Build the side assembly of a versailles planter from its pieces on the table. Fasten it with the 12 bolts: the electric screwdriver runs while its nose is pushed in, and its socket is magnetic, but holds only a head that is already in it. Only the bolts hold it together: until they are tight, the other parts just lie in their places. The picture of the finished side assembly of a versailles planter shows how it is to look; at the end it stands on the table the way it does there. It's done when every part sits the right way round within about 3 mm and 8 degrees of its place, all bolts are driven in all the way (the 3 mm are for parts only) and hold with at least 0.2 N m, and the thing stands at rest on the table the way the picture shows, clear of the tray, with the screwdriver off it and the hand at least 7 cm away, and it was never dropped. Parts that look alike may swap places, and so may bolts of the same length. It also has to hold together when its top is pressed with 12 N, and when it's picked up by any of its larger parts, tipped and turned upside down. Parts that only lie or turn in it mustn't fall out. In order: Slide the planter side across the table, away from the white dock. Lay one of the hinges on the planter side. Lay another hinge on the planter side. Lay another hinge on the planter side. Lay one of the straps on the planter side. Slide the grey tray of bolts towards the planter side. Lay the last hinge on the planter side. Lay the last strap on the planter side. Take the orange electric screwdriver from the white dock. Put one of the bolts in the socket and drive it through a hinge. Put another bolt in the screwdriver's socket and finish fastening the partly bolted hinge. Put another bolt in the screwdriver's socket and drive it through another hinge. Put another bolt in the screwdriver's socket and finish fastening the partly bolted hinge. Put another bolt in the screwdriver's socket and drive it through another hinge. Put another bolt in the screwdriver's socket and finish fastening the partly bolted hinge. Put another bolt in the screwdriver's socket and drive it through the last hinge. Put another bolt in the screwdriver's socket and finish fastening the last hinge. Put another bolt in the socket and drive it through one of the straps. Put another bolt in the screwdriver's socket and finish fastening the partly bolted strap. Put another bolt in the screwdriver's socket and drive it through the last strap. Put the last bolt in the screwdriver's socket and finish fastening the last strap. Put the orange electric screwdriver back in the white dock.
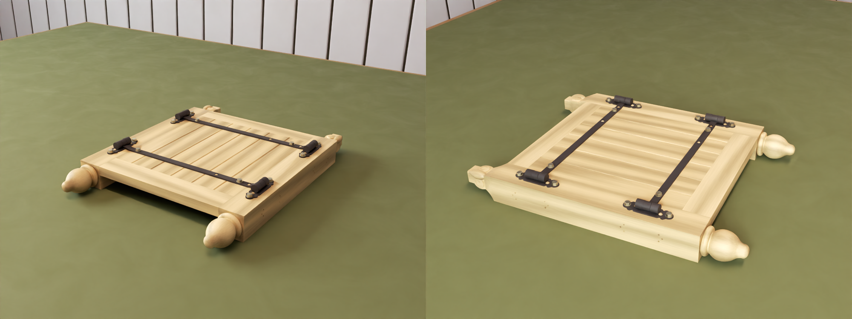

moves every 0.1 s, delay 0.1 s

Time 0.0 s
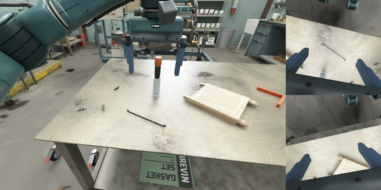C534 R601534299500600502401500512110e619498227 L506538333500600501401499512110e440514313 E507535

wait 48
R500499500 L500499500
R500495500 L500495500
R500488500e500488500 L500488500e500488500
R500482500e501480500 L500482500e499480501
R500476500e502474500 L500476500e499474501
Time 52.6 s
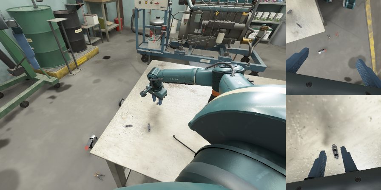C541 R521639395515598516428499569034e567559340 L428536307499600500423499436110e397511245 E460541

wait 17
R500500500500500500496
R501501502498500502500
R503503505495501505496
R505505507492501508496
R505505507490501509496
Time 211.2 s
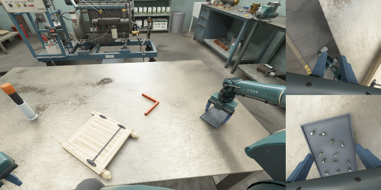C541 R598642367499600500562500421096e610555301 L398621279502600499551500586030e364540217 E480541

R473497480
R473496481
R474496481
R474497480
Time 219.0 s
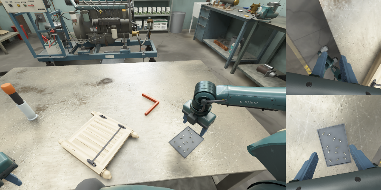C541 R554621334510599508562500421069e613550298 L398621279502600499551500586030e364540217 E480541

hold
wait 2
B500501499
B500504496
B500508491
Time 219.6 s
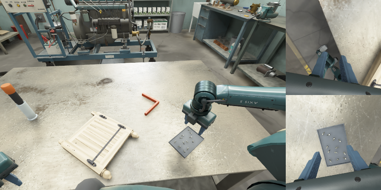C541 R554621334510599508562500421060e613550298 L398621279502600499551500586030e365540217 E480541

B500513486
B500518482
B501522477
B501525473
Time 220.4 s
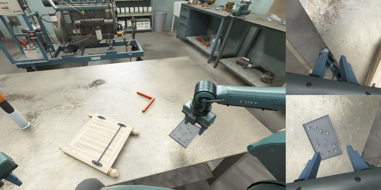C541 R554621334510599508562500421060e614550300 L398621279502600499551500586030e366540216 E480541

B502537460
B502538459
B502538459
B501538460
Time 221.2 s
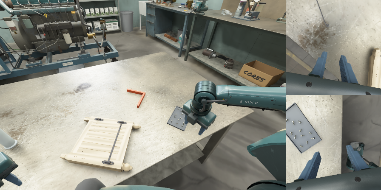C541 R554621334510599508562500421060e614550300 L398621279502600499551500586030e366540216 E480541

B501530468
B500527471
B500523475
B501519479
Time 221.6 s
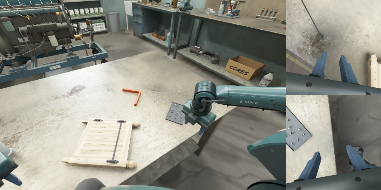C541 R554621334510599508562500421060e614550299 L398621279502600499551500586030e366540217 E480541

B501516483
B500512488
B500507493
hold
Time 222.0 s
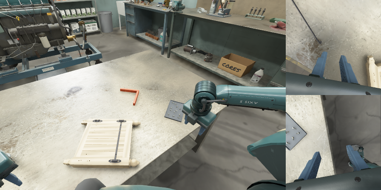C541 R554621334510599508562500421060e613550298 L398621279502600499551500586030e365540217 E480541

hold
hold
hold
hold
hold
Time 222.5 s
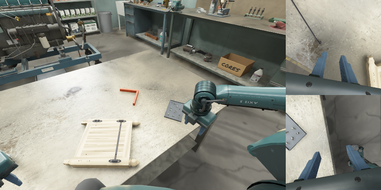C541 R554621334510599508562500421060e613550298 L398621279502600499551500586030e364540217 E480541

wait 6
E510500
E535500
E569500
E601500
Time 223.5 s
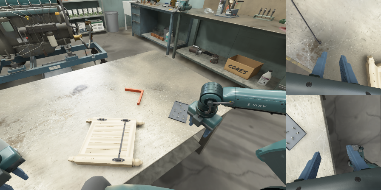C541 R561621329511599507556500417060e618550289 L402621286502600499557500582030e364540227 E484541

E621500
E625500
E611500
E581500
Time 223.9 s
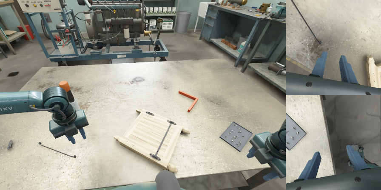C541 R601621287513599501510500400060e632550225 L440621325501600498589500545030e379540291 E513541

hold
hold
hold
hold
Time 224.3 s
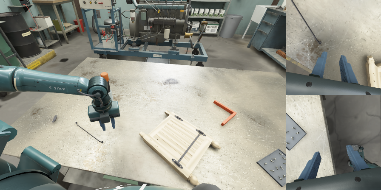C541 R611621264513599498488500401060e627550196 L461621335501600498597500526030e394540315 E525541

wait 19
L500500500500500500504
L495500502
L488501505499500500500
L478502509498500500500
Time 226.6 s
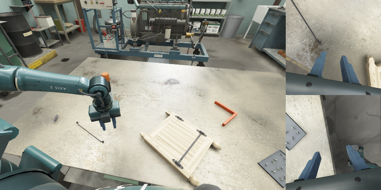C541 R611621264513599498488500401060e627550196 L461621336501600498597500525034e394540315 E525541

L468503513498501499503
L460504516498501499500
L457504517497501499503
L456504517497501500500
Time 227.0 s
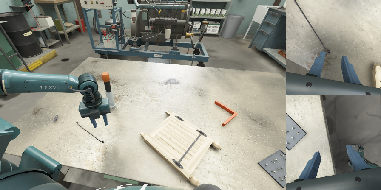C541 R611621264513599498488500401060e627550196 L449622341502600495597499524037e388541308 E525541

L454504518497501500503
L454504518497501499500
L456503518497501499503
L456503518497501500500
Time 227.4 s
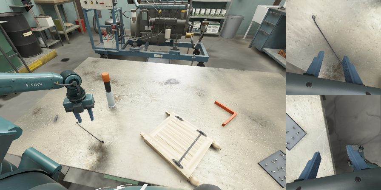C541 R611621264513599498488500401060e627550196 L429624349503599490597499523043e383541301 E525541

L457504518497501500503
L456504518497501500500
L456504518497501500504
L456504518497501499500
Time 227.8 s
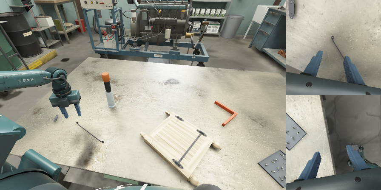C541 R611621264513599498488500401060e627550196 L410625356504599486598500522049e383542301 E525541

L456504518498501499500
L457505517498501500500e512500517
L457508516498501500500
L462511515498501500500
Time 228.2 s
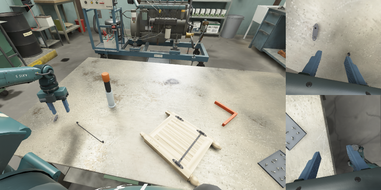C541 R611621264513599498488500401060e627550196 L392628364505598481598499520053e386543306 E525541

L469516512499501500506
L478516510
L485514507500500501500
L491509504500500501497
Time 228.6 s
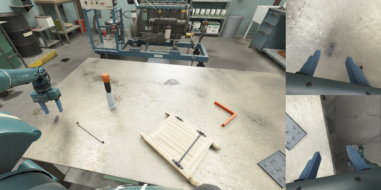C541 R611622264513599498488500401060e627550196 L378634369506598479598499519059e395549315 E525541

L496504502
hold
hold
hold
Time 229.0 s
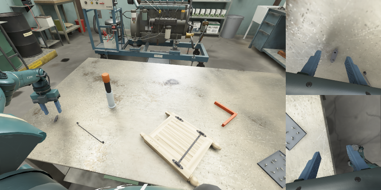C541 R611622264513599498488500401060e627550196 L376636371505598479598499519056e399553318 E525541

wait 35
L500500500500500500503
L499502498502500501500
L498505494506501501496
L498508490510502502500
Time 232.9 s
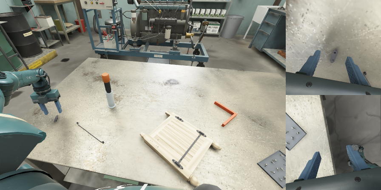C541 R611622264513599498488500401060e627550196 L376637370504598480598500519059e398552317 E525541

L499510488513502502496
L500510490512502501495
L499509493508501501500
L499509497
